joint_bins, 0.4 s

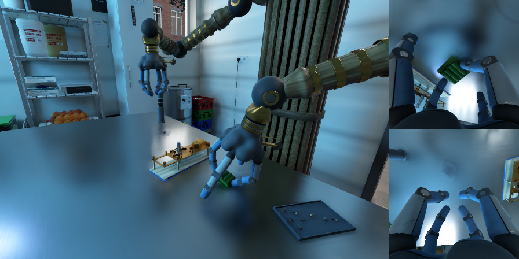R joints 72 62 -94 118 63 -99 7, 562 -335 239, 0 0 -100, 78 62 0, 40, tips 0 -29 179, 30 0 179, 0 30 179, -30 1 179. L joints 62 64 -122 102 63 -49 -23, 566 183 28, 9 -33 -94, -25 90 -35, 55, tips 0 35 177, 116 0 177, 0 -39 178, -115 0 177. Torso joints 471. Base. Camera 945 520 345, -57 -76 -32, -80 59 1

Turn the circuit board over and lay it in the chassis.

128 128 128 128 128 128 128 52 128 128 128 128 128 128 128 128 128 128 128 128 110 135 128 129 116 103 154 145 128 157 128 149 128 115 128 110 129 108 128 115 129 128 128 128
